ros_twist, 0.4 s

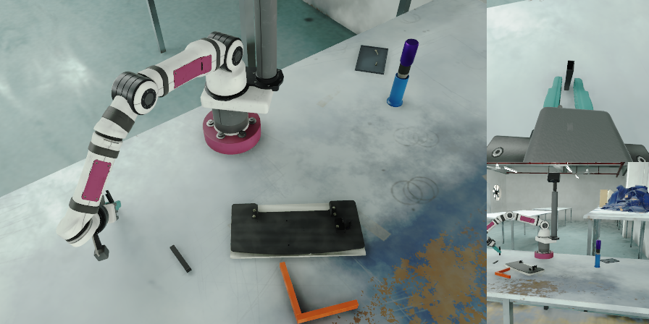R 331 -232 37, -67 -24 -71, -34 94 0, 17. Camera 812 264 857, -63 -18 -76, -21 98 -6

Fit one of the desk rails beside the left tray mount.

twist: {linear: {x: 0.000, y: 0.000, z: -0.002}, angular: {x: 0.00, y: 0.00, z: 0.00}}
gripper: {position: 0.010}
